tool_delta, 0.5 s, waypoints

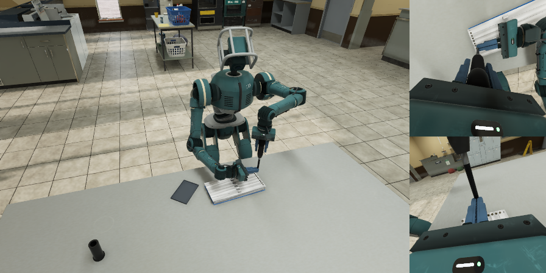R 280 902 982, 95 15 27, 28 0 -96, 1. L 289 762 986, 1 100 0, -97 1 24, 35. Base. Camera 999, 0 57 82, 100 0 0

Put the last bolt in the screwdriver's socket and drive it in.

R501500500500500500499 L500500500500500500465 B500500500
